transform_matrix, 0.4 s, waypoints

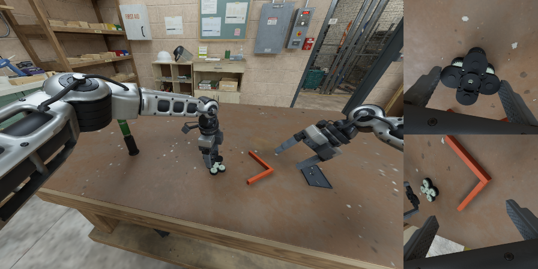R 486 -273 114, 10 56 -82, -7 -82 -57, 99. L 519 -7 72, 0 -14 -99, 95 -30 4, 83. Base. Camera 128 6 449, 82 6 -57, 8 -100 0
right matrix: 0.992 -0.068 0.104 0.486 -0.115 -0.817 0.565 -0.273 0.047 -0.572 -0.819 0.114; gripper: 0.099
left matrix: 0.303 0.953 0.001 0.519 0.944 -0.300 -0.135 -0.007 -0.129 0.042 -0.991 0.072; gripper: 0.083
base: 0.000 0.000 0.000

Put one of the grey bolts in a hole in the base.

right matrix: 0.993 -0.113 0.033 0.512 -0.117 -0.972 0.201 -0.366 0.009 -0.204 -0.979 0.109
left matrix: 0.326 0.945 -0.004 0.529 0.945 -0.326 0.001 -0.010 0.000 -0.004 -1.000 0.052; gripper: 0.073
